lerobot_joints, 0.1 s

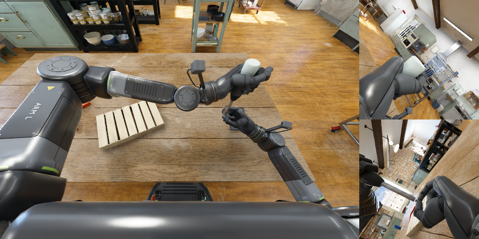R joints -10 40 -2 112 141 -43 -2, 372 -171 923, -9 97 22, 100 9 0, 0, tips 18 41 105, 19 53 107, 7 45 63, -10 43 56, -22 42 51. L joints 93 14 -99 112 138 28 32, 348 -236 1112, -39 -92 7, -91 38 -15, 0, tips 36 -65 102, 20 -35 71, 5 -34 71, -9 -30 68, -21 -28 67. Torso joints 248. Base. Head 0 53. Camera 104 -2 1322, 53 0 -85, 0 -100 0
{"right_j1.pos": -9.9, "right_j2.pos": 39.8, "right_j3.pos": -2.2, "right_j4.pos": 111.7, "right_j5.pos": 141.1, "right_j6.pos": -43.1, "right_j7.pos": -1.6, "right_grip.pos": 0, "right_thumb_x.pos": 17.9, "right_thumb_y.pos": 40.6, "right_thumb_z.pos": 105.4, "right_index_x.pos": 19.1, "right_index_y.pos": 53.1, "right_index_z.pos": 106.8, "right_middle_x.pos": 6.6, "right_middle_y.pos": 45.0, "right_middle_z.pos": 62.5, "right_ring_x.pos": -9.9, "right_ring_y.pos": 43.2, "right_ring_z.pos": 55.8, "right_little_x.pos": -21.7, "right_little_y.pos": 41.6, "right_little_z.pos": 51.1, "left_j1.pos": 92.5, "left_j2.pos": 13.6, "left_j3.pos": -98.8, "left_j4.pos": 111.8, "left_j5.pos": 138.5, "left_j6.pos": 27.7, "left_j7.pos": 31.6, "left_grip.pos": 0, "left_thumb_x.pos": 36.2, "left_thumb_y.pos": -65.4, "left_thumb_z.pos": 101.5, "left_index_x.pos": 19.7, "left_index_y.pos": -35.3, "left_index_z.pos": 71.4, "left_middle_x.pos": 5.5, "left_middle_y.pos": -34.1, "left_middle_z.pos": 71.3, "left_ring_x.pos": -8.9, "left_ring_y.pos": -29.5, "left_ring_z.pos": 67.9, "left_little_x.pos": -21.2, "left_little_y.pos": -28.2, "left_little_z.pos": 66.6, "t1.pos": 248.3, "forward.pos": 0.0, "left.pos": 0.0, "turn_left.pos": 0.0, "pan.pos": 0.1, "tilt.pos": 53.3}

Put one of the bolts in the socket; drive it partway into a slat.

{"right_j1.pos": -9.9, "right_j2.pos": 39.8, "right_j3.pos": -2.2, "right_j4.pos": 111.7, "right_j5.pos": 141.1, "right_j6.pos": -43.1, "right_j7.pos": -1.6, "right_grip.pos": 0, "right_thumb_x.pos": 18.1, "right_thumb_y.pos": 45.4, "right_thumb_z.pos": 103.0, "right_index_x.pos": 20.0, "right_index_y.pos": 48.2, "right_index_z.pos": 103.6, "right_middle_x.pos": 6.6, "right_middle_y.pos": 44.4, "right_middle_z.pos": 62.7, "right_ring_x.pos": -10.0, "right_ring_y.pos": 43.5, "right_ring_z.pos": 55.6, "right_little_x.pos": -21.4, "right_little_y.pos": 41.5, "right_little_z.pos": 51.1, "left_j1.pos": 92.3, "left_j2.pos": 13.5, "left_j3.pos": -99.1, "left_j4.pos": 111.7, "left_j5.pos": 138.2, "left_j6.pos": 27.7, "left_j7.pos": 31.4, "left_grip.pos": 0, "left_thumb_x.pos": 33.3, "left_thumb_y.pos": -72.5, "left_thumb_z.pos": 97.6, "left_index_x.pos": 20.6, "left_index_y.pos": -45.0, "left_index_z.pos": 54.5, "left_middle_x.pos": 5.2, "left_middle_y.pos": -44.0, "left_middle_z.pos": 55.2, "left_ring_x.pos": -10.7, "left_ring_y.pos": -41.6, "left_ring_z.pos": 49.0, "left_little_x.pos": -22.1, "left_little_y.pos": -41.1, "left_little_z.pos": 46.4, "t1.pos": 248.4, "forward.pos": 0.0, "left.pos": 0.0, "turn_left.pos": 0.0, "pan.pos": 0.1, "tilt.pos": 53.3}
